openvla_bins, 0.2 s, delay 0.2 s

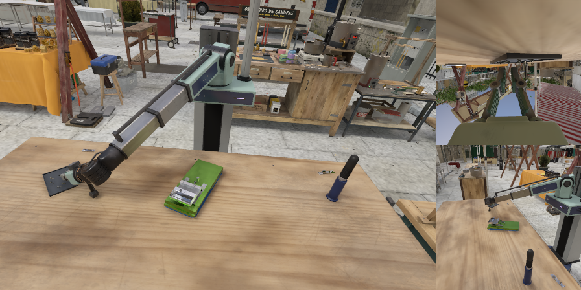R -607 122 885, -83 12 55, -44 48 -76, 11. Base. Camera 686, 8 -82 -57

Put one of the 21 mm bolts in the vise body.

119 129 133 128 128 128 28 128 128 128
